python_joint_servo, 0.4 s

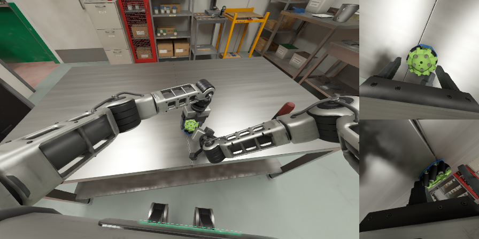R joints 74 23 -126 107 1 -70 -32, 464 -66 19, 79 12 -60, 17 90 40, 0. L joints 65 -4 -78 54 -121 95 79, 479 -20 40, -5 15 -99, 37 -92 -16, 90. Torso joints 405. Base. Head 5 50. Camera 117 6 514, 64 6 -77, 9 -100 0
right.servo_j([1.299, 0.407, -2.203, 1.873, 0.013, -1.227, -0.562])
right.gripper.move(0.000)
left.servo_j([1.131, -0.077, -1.368, 0.947, -2.104, 1.651, 1.375])
left.gripper.move(0.090)
torso.move(0.405)
base.move(0.000, 0.000, 0.000)
head.move(0.088, 0.874)

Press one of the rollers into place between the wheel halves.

right.servo_j([1.297, 0.402, -2.202, 1.864, 0.017, -1.226, -0.563])
left.servo_j([1.137, -0.072, -1.373, 0.954, -2.093, 1.671, 1.343])
left.gripper.move(0.088)
